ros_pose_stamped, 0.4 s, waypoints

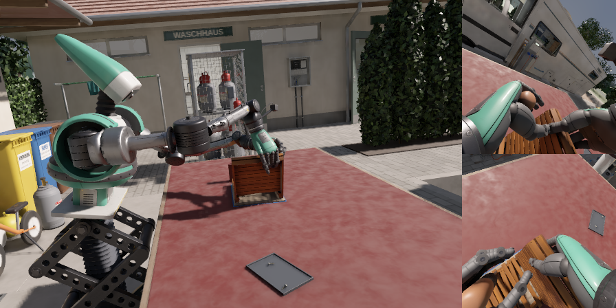R 635 -7 165, 5 46 -89, 36 -83 -41, 0, tips 29 49 123, 19 70 123, 3 51 127, -12 54 120, -28 102 103. L 676 27 196, 3 -97 -24, -100 -3 -2, 38, tips 12 -10 124, 21 -62 126, 4 -63 125, -13 -63 121, -27 -65 109. Base. Camera 359 -1144 481, 12 97 -22, 99 -14 -9
right_pose: {position: {x: 0.6351, y: -0.0071, z: 0.1652}, orientation: {x: -0.955, y: -0.174, z: -0.067, w: 0.229}}
right_gripper: {position: 0.0000}
right_thumb: {thumb_x: 0.0288, thumb_y: 0.0485, thumb_z: 0.1230}
right_index: {index_x: 0.0186, index_y: 0.0705, index_z: 0.1226}
right_middle: {middle_x: 0.0032, middle_y: 0.0515, middle_z: 0.1270}
right_ring: {ring_x: -0.0120, ring_y: 0.0537, ring_z: 0.1202}
right_little: {little_x: -0.0282, little_y: 0.1025, little_z: 0.1031}
left_pose: {position: {x: 0.6761, y: 0.0273, z: 0.1962}, orientation: {x: 0.560, y: -0.556, z: 0.447, w: 0.422}}
left_gripper: {position: 0.0379}
left_thumb: {thumb_x: 0.0121, thumb_y: -0.0097, thumb_z: 0.1242}
left_index: {index_x: 0.0207, index_y: -0.0625, index_z: 0.1256}
left_middle: {middle_x: 0.0039, middle_y: -0.0627, middle_z: 0.1251}
left_ring: {ring_x: -0.0128, ring_y: -0.0628, ring_z: 0.1214}
left_little: {little_x: -0.0274, little_y: -0.0653, little_z: 0.1094}
base: {forward: 0.0000, left: 0.0000, turn_left: 0.000}

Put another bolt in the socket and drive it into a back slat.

right_pose: {position: {x: 0.6350, y: -0.0037, z: 0.1658}, orientation: {x: -0.955, y: -0.180, z: -0.067, w: 0.226}}
right_thumb: {thumb_x: 0.0228, thumb_y: 0.0872, thumb_z: 0.0980}
right_index: {index_x: 0.0205, index_y: 0.0555, index_z: 0.1204}
right_middle: {middle_x: 0.0056, middle_y: 0.0340, middle_z: 0.1178}
right_ring: {ring_x: -0.0121, ring_y: 0.0527, ring_z: 0.1201}
right_little: {little_x: -0.0281, little_y: 0.1030, little_z: 0.1031}
left_pose: {position: {x: 0.6708, y: 0.0272, z: 0.1927}, orientation: {x: 0.542, y: -0.573, z: 0.433, w: 0.437}}
left_gripper: {position: 0.0194}
left_thumb: {thumb_x: 0.0153, thumb_y: -0.0311, thumb_z: 0.1243}
left_index: {index_x: 0.0208, index_y: -0.0623, index_z: 0.1249}
left_ring: {ring_x: -0.0127, ring_y: -0.0633, ring_z: 0.1212}
left_little: {little_x: -0.0277, little_y: -0.0647, little_z: 0.1093}
base: {forward: -0.0001, left: 0.0000, turn_left: 0.000}
